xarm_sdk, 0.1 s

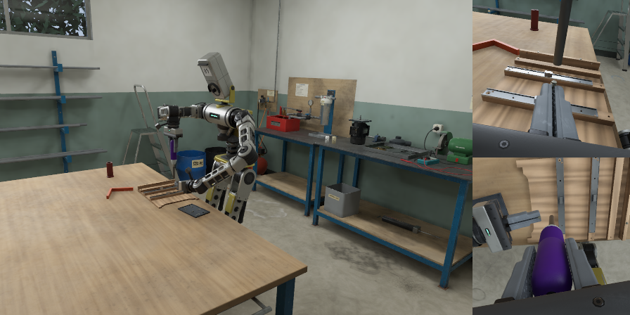R 424 80 288, 1 0 -100, 17 -98 0, 34. L 421 118 101, 15 -97 -19, -98 -13 -12, 2. Base. Camera 1187 1719 708, -57 -78 -25, -81 58 3
right.set_servo_cartesian([424.0, 80.3, 287.5, 179.8, -0.8, 10.1])
right.set_gripper_position(259)
left.set_servo_cartesian([421.1, 118.3, 101.0, -147.5, -77.1, -114.6])
left.set_gripper_position(12)
base.move(0.0, 0.0, 0.0)

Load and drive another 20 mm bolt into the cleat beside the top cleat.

right.set_servo_cartesian([415.8, 91.6, 288.2, 179.7, -0.7, 10.1])
right.set_gripper_position(183)
left.set_servo_cartesian([420.5, 107.0, 98.3, -166.7, -85.1, -94.1])
left.set_gripper_position(0)
base.move(0.1, 0.0, 0.0)
